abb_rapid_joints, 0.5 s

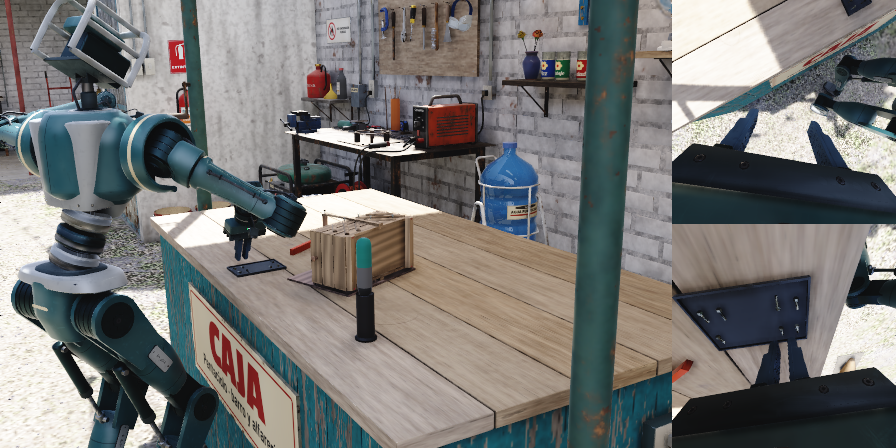R joints 40 51 -62 121 -119 71 172, 379 -135 42, 13 35 -93, -93 36 1, 12. L joints 104 82 -89 114 -70 87 -36, 391 324 273, 11 -32 -94, -94 -34 0, 69. Torso joints 369. Base. Camera -1024 -1475 599, 79 56 -24, 57 -82 -3
T_ROB_R: MoveAbsJ [39.9,51.4,-61.8,120.6,-118.6,71.2,171.7], vmax, fine, tool0;
T_ROB_R: g_MoveTo 12.1;
T_ROB_L: MoveAbsJ [103.8,81.7,-88.7,114.0,-70.2,86.9,-35.9], vmax, fine, tool0;
T_ROB_L: g_MoveTo 69.5;
Set_torso [369.3];
Set_base [0.0,0.0,0.0];

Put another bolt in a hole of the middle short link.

T_ROB_R: MoveAbsJ [30.7,58.2,-58.5,120.7,-116.0,51.6,164.7], vmax, fine, tool0;
Set_base [0.1,0.1,0.0];
